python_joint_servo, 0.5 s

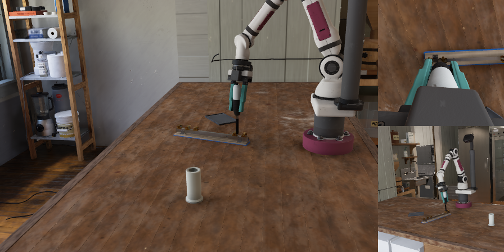R joints 13 16 126 13 44 -110, 325 -13 135, 10 24 -97, 91 -41 0, 30. Camera 206 1356 516, 20 -93 -31, -98 -20 -4
arm.servo_j([0.231, 0.276, 2.197, 0.221, 0.773, -1.920])
arm.gripper.move(0.030)

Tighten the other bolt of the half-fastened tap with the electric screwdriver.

arm.servo_j([0.234, 0.255, 2.189, 0.198, 0.806, -1.914])
arm.gripper.move(0.000)
